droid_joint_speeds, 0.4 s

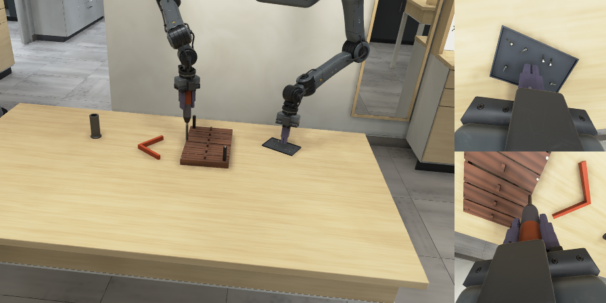R joints 55 42 -82 84 -70 -23 72, 460 -254 188, 1 1 -100, 81 -59 0, 34. L joints -16 18 -38 92 8 -59 35, 273 130 32, 21 -1 -98, 1 -100 1, 2. Torso joints 637. Base. Camera 1960 490 893, -82 -30 -48, -37 93 6

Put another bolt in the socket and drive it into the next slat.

[-0.22, 0.42, 0.06, 0.45, 0.51, -0.05, -0.20, 1.00, 0.01, -0.43, 0.90, 0.12, -0.64, -0.44, 0.13, 1.00, 0.000, 0.000, 0.000, 0.000]
